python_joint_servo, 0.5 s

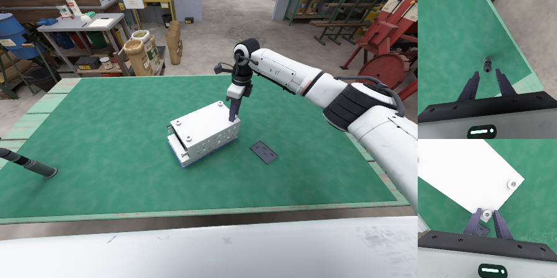R joints 77 18 -75 60 -106 93 -19, 585 -138 147, 0 0 -100, 86 -51 0, 36. L joints 78 72 -59 47 -106 101 -148, 418 681 234, 0 -1 -100, -86 51 0, 48. Torso joints 390. Base. Camera 143 -4 589, 58 -3 -81, -5 -100 0
right.servo_j([1.349, 0.311, -1.310, 1.054, -1.851, 1.627, -0.325])
right.gripper.move(0.036)
left.servo_j([1.357, 1.248, -1.032, 0.816, -1.851, 1.767, -2.580])
left.gripper.move(0.048)
torso.move(0.390)
base.move(0.000, 0.000, 0.000)

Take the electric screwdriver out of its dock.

left.servo_j([1.275, 1.270, -1.034, 0.853, -1.801, 1.704, -2.558])
